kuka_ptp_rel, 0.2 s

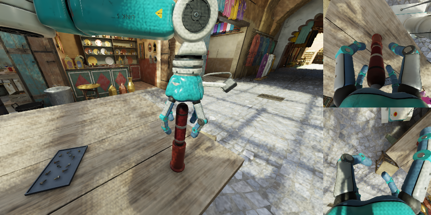R joints 73 78 -56 123 101 -95 22, 374 -297 278, 0 0 -100, 76 65 0, 34, tips 0 -24 111, 96 0 108, 0 23 111, -91 0 113. L joints 86 21 -77 90 -94 85 -53, 408 -10 161, 0 0 -100, -76 -65 0, 70, tips 0 42 123, 41 0 123, 0 -41 123, -41 0 123. Torso joints 453. Base. Head 7 25. Camera 168 12 319, 90 11 -42, 13 -99 0

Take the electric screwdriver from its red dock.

L: PTP_REL {A1 -0.67, A2 -0.31, A3 -0.66, A4 -0.30, A5 -0.71, A6 -0.70, A7 -0.08}
L: GRIP(69.7)
